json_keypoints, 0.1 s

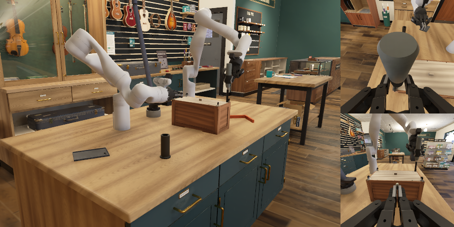R 415 -256 237, -9 99 -10, 100 9 0, 3. L 518 72 291, 10 -76 -64, -99 -14 1, 30. Camera 1226 -1304 464, -62 75 -24, 77 64 1
{"right": {"points": [425.9, -374.5, 250.0, 404.2, -256.6, 237.4, 426.8, -254.6, 237.5]}, "left": {"points": [506.3, 162.8, 367.9, 493.7, 68.3, 290.9, 543.2, 75.2, 290.6]}}

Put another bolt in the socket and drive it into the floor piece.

{"right": {"points": [425.8, -374.7, 249.7, 403.6, -256.8, 237.1, 427.3, -254.8, 237.2]}, "left": {"points": [505.8, 162.4, 367.8, 507.8, 69.8, 290.8, 527.6, 72.5, 290.6]}}
